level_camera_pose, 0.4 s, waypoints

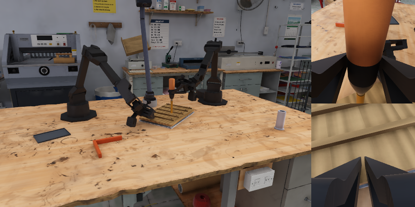R -14 434 1160, 52 67 53, 71 0 -71, 4. L 88 285 1149, -81 33 -49, -51 0 86, 30. Camera 1230, 0 29 96, 100 -1 0
R497608540552567553571500429004 L522571537419533451449500586030

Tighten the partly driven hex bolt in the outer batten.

L522571537419533451449500586020
